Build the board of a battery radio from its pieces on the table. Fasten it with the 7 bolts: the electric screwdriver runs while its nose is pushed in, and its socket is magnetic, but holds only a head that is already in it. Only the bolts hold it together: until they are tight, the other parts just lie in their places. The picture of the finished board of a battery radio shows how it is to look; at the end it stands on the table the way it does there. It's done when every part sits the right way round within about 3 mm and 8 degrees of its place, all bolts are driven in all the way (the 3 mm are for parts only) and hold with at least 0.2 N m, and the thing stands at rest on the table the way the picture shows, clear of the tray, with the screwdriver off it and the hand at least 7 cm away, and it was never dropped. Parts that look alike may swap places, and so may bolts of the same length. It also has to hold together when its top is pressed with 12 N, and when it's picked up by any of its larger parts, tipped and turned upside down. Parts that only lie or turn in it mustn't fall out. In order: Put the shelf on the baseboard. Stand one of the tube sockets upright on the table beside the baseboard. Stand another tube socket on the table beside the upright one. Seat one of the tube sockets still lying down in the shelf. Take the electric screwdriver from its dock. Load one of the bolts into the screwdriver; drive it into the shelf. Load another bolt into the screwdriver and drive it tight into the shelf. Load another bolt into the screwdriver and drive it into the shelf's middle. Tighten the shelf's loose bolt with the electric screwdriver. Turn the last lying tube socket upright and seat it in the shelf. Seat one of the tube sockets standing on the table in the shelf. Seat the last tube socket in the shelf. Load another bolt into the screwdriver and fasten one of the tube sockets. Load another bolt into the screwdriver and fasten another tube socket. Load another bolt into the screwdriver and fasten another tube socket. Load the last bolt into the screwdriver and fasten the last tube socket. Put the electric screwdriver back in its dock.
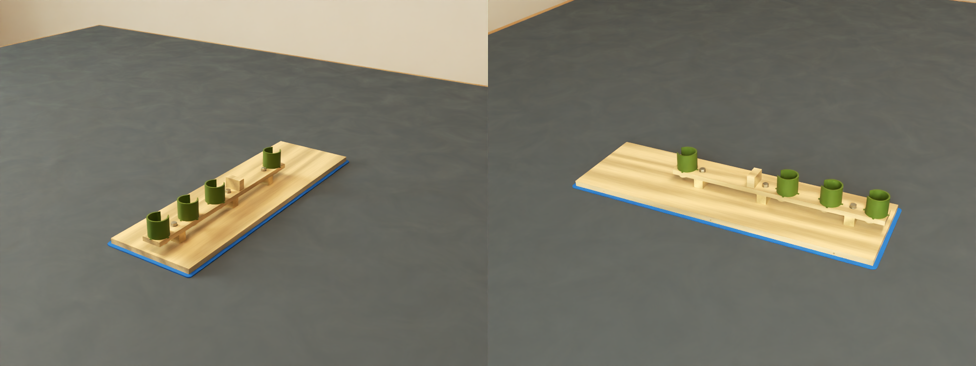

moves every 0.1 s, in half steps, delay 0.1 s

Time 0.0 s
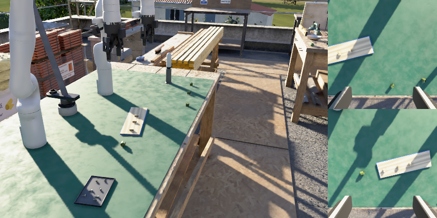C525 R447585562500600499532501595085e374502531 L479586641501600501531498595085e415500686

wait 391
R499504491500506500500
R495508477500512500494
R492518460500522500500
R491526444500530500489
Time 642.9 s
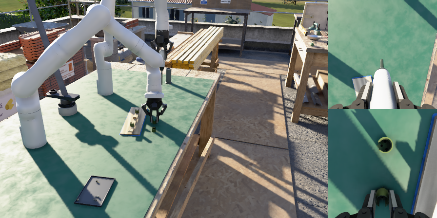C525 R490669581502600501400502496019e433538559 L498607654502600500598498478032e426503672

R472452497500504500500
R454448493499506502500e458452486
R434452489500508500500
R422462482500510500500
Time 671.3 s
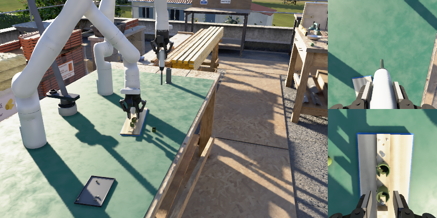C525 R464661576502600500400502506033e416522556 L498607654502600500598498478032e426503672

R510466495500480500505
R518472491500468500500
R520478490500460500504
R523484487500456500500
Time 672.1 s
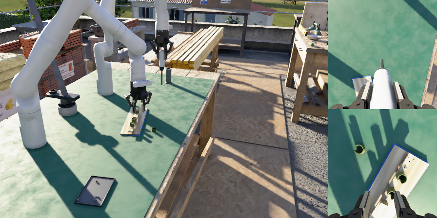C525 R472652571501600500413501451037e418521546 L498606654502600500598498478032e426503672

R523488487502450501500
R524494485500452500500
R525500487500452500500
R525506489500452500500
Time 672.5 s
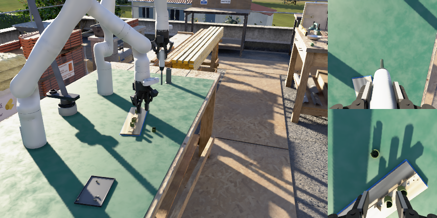C525 R477650569500600501436501423041e421523541 L498606654502600500598498478032e426503672

R526512485500452500500
R528514486500452500500
R526516485500452500504
R523516487500452500500e526522466
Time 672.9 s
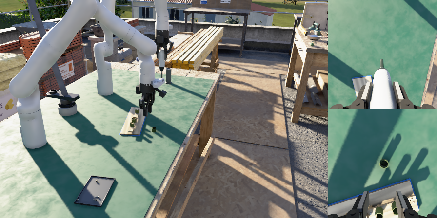C525 R483653565500600501468501405041e427527536 L498606654502600500598498478032e426503672

R525516487503452499500
R525518487502456501500
R523522489500460500500
R515524492500470500500
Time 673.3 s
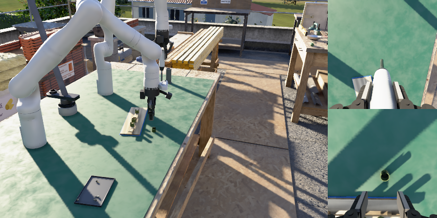C525 R488657563499600501501501400045e432533530 L498606654502600500598498478032e426503672

R510524495500480500500
R508520496501490498500
R502516501501496498503
R498510499500500500503
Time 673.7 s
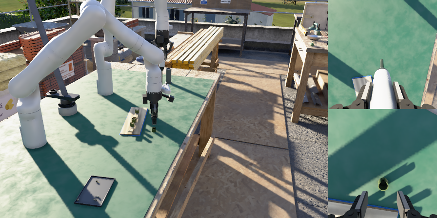C525 R489662562499600501511501401045e435535529 L498606654502600500598498478032e426503672

R500504500500500500503
R500500500500500500496
hold
hold
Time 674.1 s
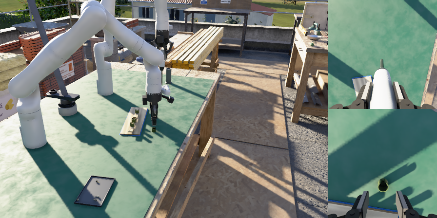C525 R489662562499600501511501401042e435536529 L498607654502600500598498478032e426503672

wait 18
R500502500
R501506498
R501514498
R500522500
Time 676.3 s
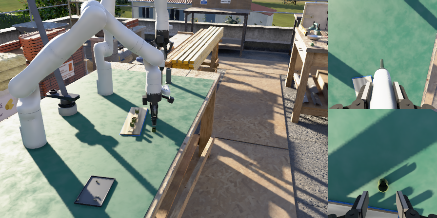C525 R489663562499600501511501401042e436536529 L498606654502600500598498478032e426503672

R500526500
R500528500
R501526498
R500522500
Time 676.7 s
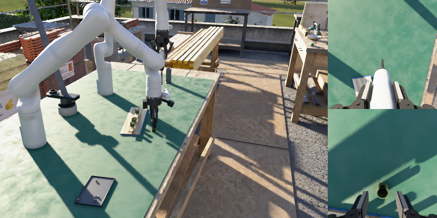C525 R489668561499600501511501401042e438539530 L498606654502600500598498478032e426503672

R498516499
R500510500
R500504500
hold
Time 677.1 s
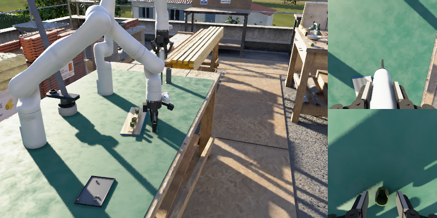C525 R489672561499600501511501401042e439540530 L498606654502600500598498478032e426503672

R500500500498500499460
R500500500498500499460
R500500500500500500461
hold
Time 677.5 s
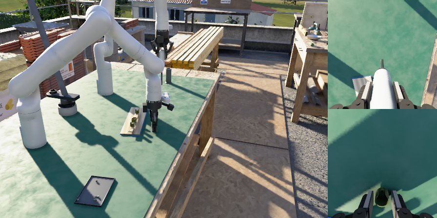C525 R489671561499600500511501401020e439540531 L498606654502600500598498478032e426503672

hold
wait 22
R500498500
R500492500
R500482500500498500500
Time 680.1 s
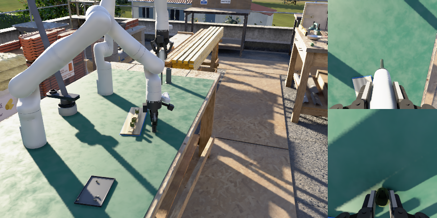C525 R489671561499600501511501401019e439540530 L498607654502600500598498478032e426503672

R498470499500496500500
R494466498500490500500
R486466497500480500500
R478470495500468500500
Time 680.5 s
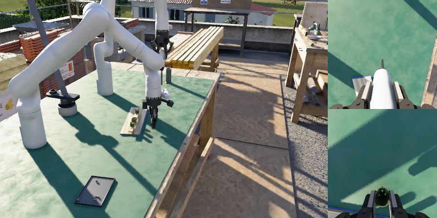C525 R488665561499600501516501401019e435536529 L498607654502600500598498478032e426503672

R473474493500460500500
R469478492500454500500
R468482494502452501500
R468482494501452503500
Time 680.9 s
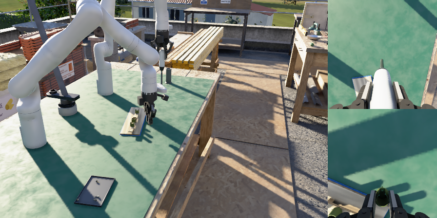C525 R482660559500600500546501411019e431531524 L498607654502600500598498478032e426503672

R469482492499452502500
R470484490500452500500
R467486491500452500500
R463492492500452500500
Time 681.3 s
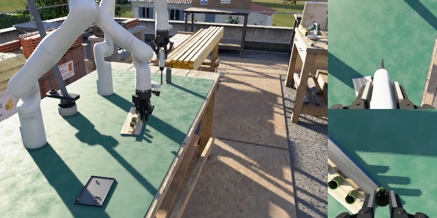C525 R476656557499600500574501433019e427528518 L498607654502600500598498478032e426503672

R462494494500450500500
R463496490499452502500
R463498490499452502500e489496469
R465502492502456501500
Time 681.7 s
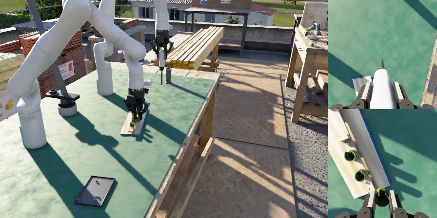C525 R468655556499600499593501464019e423526513 L498607654502600500598498478032e426503672

R470508494502462501500
R478514495500470500500
R486522497499480502500
R492530497499490502500
